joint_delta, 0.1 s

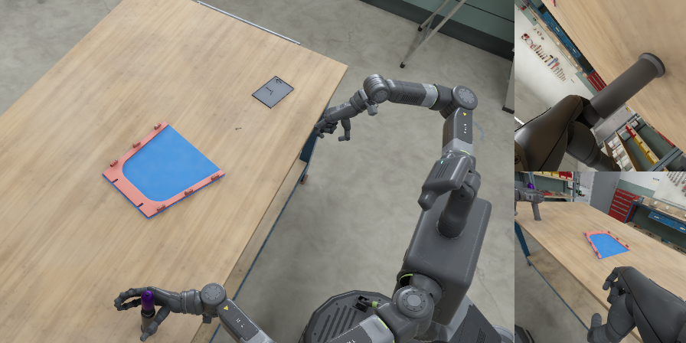R joints 99 81 -77 115 103 -61 20, 449 -277 195, -12 32 -94, 94 35 0, 29, tips 16 17 107, 16 77 107, 6 44 74, -10 40 66, -21 39 59. L joints 85 58 -90 81 -2 -52 4, 686 523 138, 40 91 -11, -90 42 16, 96, tips 15 12 123, 21 -104 125, 4 -107 125, -12 -107 121, -28 -104 102. Torso joints 191. Base. Camera 299 980 1631, 17 -57 -80, -89 -43 12

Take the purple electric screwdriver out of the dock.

R499500499500500501500501t500500500i500499500m500500500r500500500l500500500 L506499490486500514507500t500500500i500498500m500500500r500500500l500500500 B500500500
